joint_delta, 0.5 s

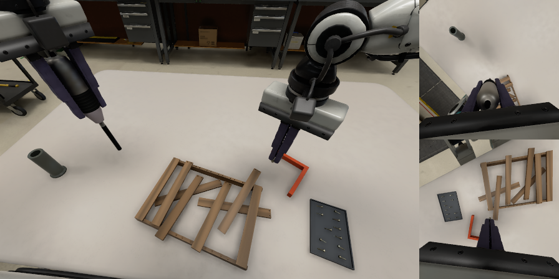R joints 126 30 -119 110 -63 72 -81, 409 -123 179, 0 0 -100, 54 84 0, 2. L joints 117 58 -90 104 -69 109 110, 407 291 292, 0 0 -100, 87 -50 0, 36. Torso joints 301. Base. Head 6 48. Camera 149 9 508, 66 7 -74, 11 -99 0

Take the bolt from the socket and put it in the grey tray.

R497499499495500500496498 L499496499494499500497464 B435500500
